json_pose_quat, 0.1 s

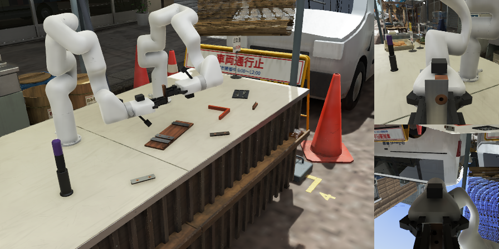R 393 -13 179, 41 91 9, -91 42 0, 12. L 416 26 217, -41 -91 -9, -91 41 0, 21. Camera 1492 -1143 757, -58 70 -41, 78 63 -3
{"right": {"position": [0.393, -0.013, 0.179], "rotation": [0.620, -0.365, 0.569, 0.398], "gripper": 0.012}, "left": {"position": [0.416, 0.026, 0.217], "rotation": [0.567, 0.400, -0.621, 0.365], "gripper": 0.021}}

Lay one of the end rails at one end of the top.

{"right": {"position": [0.393, -0.012, 0.179], "rotation": [0.620, -0.365, 0.571, 0.395], "gripper": 0.000}, "left": {"position": [0.416, 0.026, 0.218], "rotation": [0.568, 0.401, -0.620, 0.365], "gripper": 0.000}}
